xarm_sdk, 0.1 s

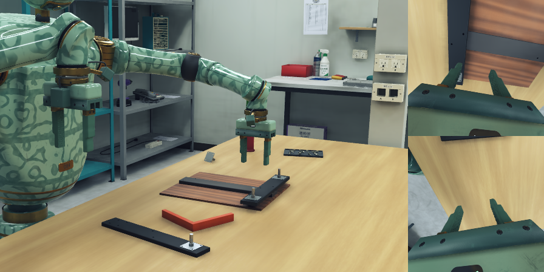R 439 -311 257, 0 0 -100, 100 -4 0, 62. L 557 381 92, 1 0 -100, -100 4 -1, 62. Base. Camera 1165 -1198 502, -43 88 -20, 89 45 2
right.set_servo_cartesian([439.1, -310.9, 257.2, -179.8, 0.0, 87.9])
right.set_gripper_position(480)
left.set_servo_cartesian([557.3, 380.7, 92.0, -179.2, -0.2, -92.4])
left.set_gripper_position(481)
base.move(0.0, 0.0, 0.0)

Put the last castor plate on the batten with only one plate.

right.set_servo_cartesian([439.0, -311.0, 257.3, -179.9, 0.1, 87.9])
left.set_servo_cartesian([517.2, 415.0, 91.4, -179.7, -0.2, -94.9])
base.move(0.0, -0.1, 0.0)
